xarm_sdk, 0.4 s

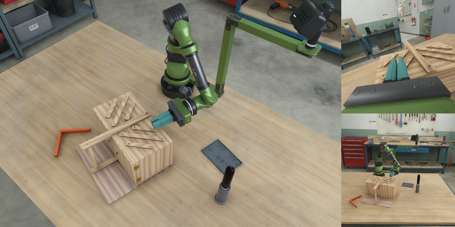R 368 186 972, 91 -41 -12, -41 -91 0, 6. Camera 813 622 1745, -50 -41 -76, -63 77 0
arm.set_servo_cartesian([368.2, 186.3, 971.8, -178.2, -82.9, -26.0])
arm.set_gripper_position(54)

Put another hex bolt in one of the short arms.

arm.set_servo_cartesian([367.5, 186.1, 966.4, -179.4, -82.9, -24.8])
arm.set_gripper_position(1)
